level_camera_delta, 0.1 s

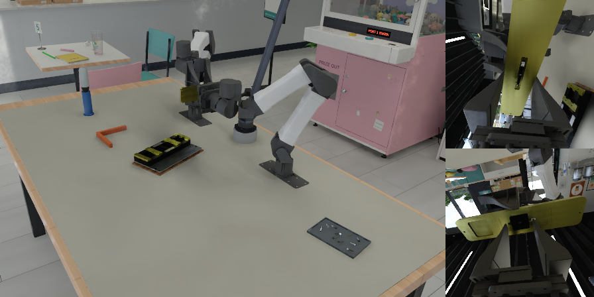R -45 480 1426, 57 2 -82, 82 2 57, 48. L -31 480 1403, -57 -1 82, -2 100 0, 54. Camera 723, 1 45 89, 100 -3 0

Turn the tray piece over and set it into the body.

R504499496500500500500 L500500500500500500490
